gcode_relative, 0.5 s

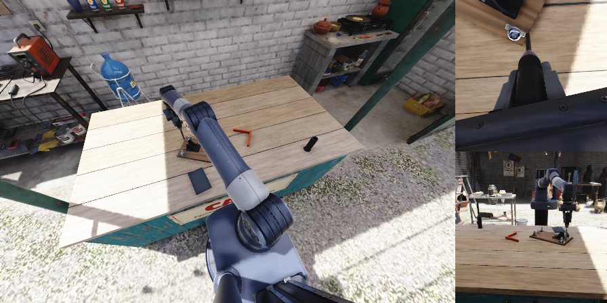R 740 211 940, 15 4 -99, -26 97 0, 32. Base. Camera 11 132 1604, 54 -18 -82, -31 -95 0

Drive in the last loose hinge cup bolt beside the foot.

G91 G1 X2.0 Y-3.9 Z13.6 A0.0 B0.0 C0.0 S0.2
